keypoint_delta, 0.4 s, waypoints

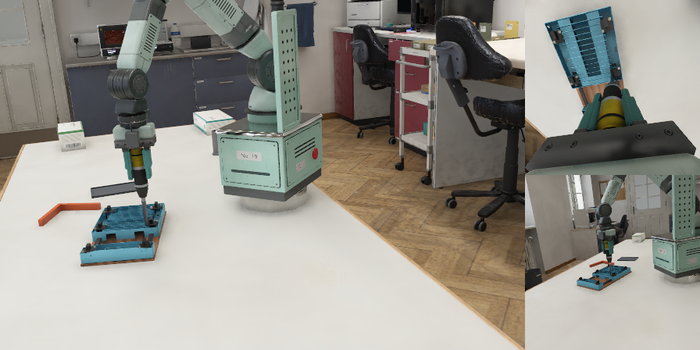R -332 413 1391, 0 100 0, 100 0 5, 34. Camera 1347, -2 30 95, 100 6 0

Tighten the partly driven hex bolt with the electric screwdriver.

R500502500534500502467501499
